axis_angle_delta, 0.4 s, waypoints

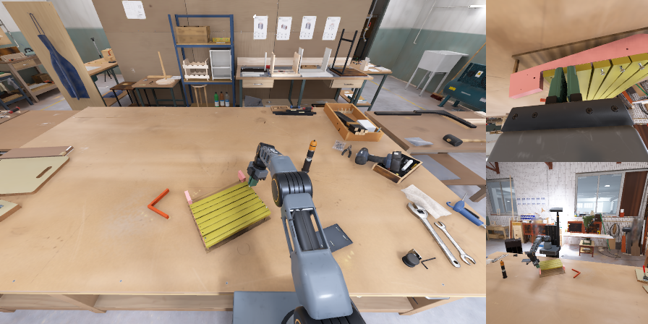R 645 124 843, -19 29 -94, -87 -50 2, 6. Base. Camera 25 167 1507, 76 1 -65, 1 -100 0

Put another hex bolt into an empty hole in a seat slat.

position: 0.0 0.0 -0.2; gripper: 0.0
base: 0.0 0.0 0.0
